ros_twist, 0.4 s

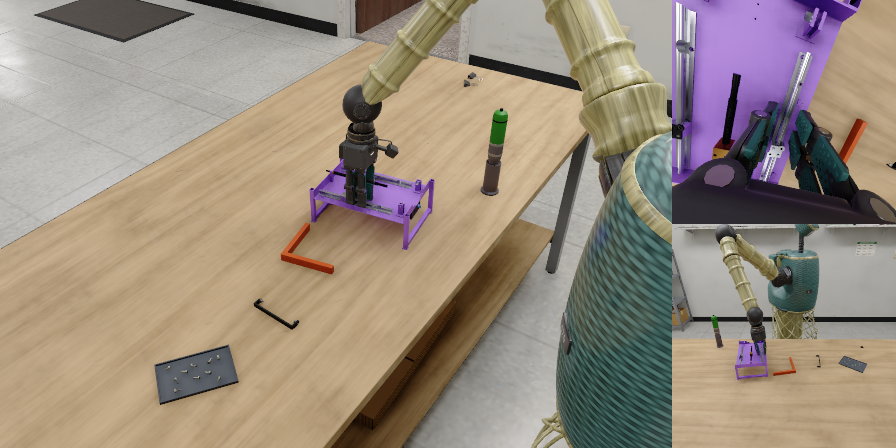R 568 -562 101, 2 7 -100, 32 95 8, 26. Base. Camera 414 646 946, 14 -78 -61, -99 -15 -3

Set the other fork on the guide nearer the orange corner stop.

twist: {linear: {x: 0.004, y: 0.016, z: 0.073}, angular: {x: 0.00, y: 0.00, z: 0.00}}
gripper: {position: 0.030}
cmd_vel: {linear: {x: 0.000, y: 0.000}, angular: {z: 0.000}}
